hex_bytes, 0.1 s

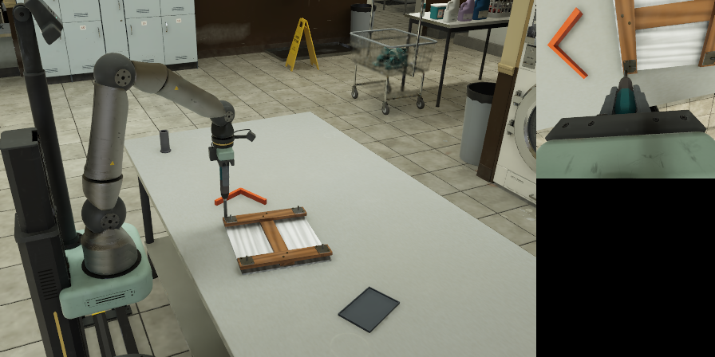R -134 750 1465, 0 100 0, 24 0 -97, 27. Base. Camera 919, 0 45 89, 100 0 0

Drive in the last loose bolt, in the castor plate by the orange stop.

800800800800800800D85800800800
